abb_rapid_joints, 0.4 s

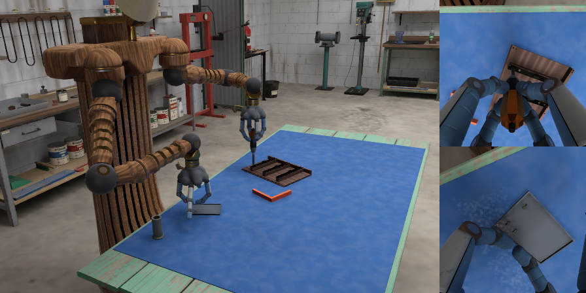R joints 58 61 -110 134 56 -96 55, 429 -145 47, 0 0 -100, 91 42 0, 6, tips 0 -13 163, 146 0 157, 0 13 163, -146 0 157. L joints 88 79 -94 135 80 -93 3, 453 391 189, 1 -4 -100, -71 71 -4, 24, tips 0 21 179, 21 0 178, 0 -23 179, -22 -1 178. Torso joints 316. Base. Camera 1338 -1448 866, -48 81 -33, 87 50 -3
T_ROB_R: MoveAbsJ [58.0,61.2,-110.5,134.3,55.7,-96.5,54.7], vmax, fine, tool0;
T_ROB_R: g_MoveTo 5.8;
T_ROB_R: Set_thumb [0.0,-12.6,162.6];
T_ROB_R: Set_index [146.1,-0.3,157.4];
T_ROB_R: Set_middle [-0.1,12.9,163.1];
T_ROB_R: Set_ring [-146.4,0.0,157.2];
T_ROB_L: MoveAbsJ [87.8,78.9,-94.1,135.5,80.0,-92.8,2.7], vmax, fine, tool0;
T_ROB_L: g_MoveTo 24.4;
T_ROB_L: Set_thumb [0.0,20.5,179.2];
T_ROB_L: Set_index [21.3,-0.1,178.0];
T_ROB_L: Set_middle [-0.2,-23.5,179.1];
T_ROB_L: Set_ring [-21.5,-0.5,178.4];
Set_torso [316.4];
Set_base [0.0,0.0,0.0];

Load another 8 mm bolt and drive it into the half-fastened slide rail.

T_ROB_R: g_MoveTo 6.0;
T_ROB_R: Set_thumb [0.0,-12.0,162.6];
T_ROB_R: Set_index [146.1,-0.3,157.5];
T_ROB_R: Set_middle [-0.1,13.0,163.1];
T_ROB_R: Set_ring [-146.5,0.0,157.4];
T_ROB_L: MoveAbsJ [87.6,78.7,-94.3,135.2,79.7,-92.7,2.6], vmax, fine, tool0;
T_ROB_L: g_MoveTo 9.2;
T_ROB_L: Set_thumb [2.0,-5.5,163.2];
T_ROB_L: Set_index [-6.8,-0.3,160.9];
T_ROB_L: Set_middle [-1.1,16.4,151.1];
T_ROB_L: Set_ring [8.4,-0.5,159.4];
Set_base [0.0,0.1,0.0];
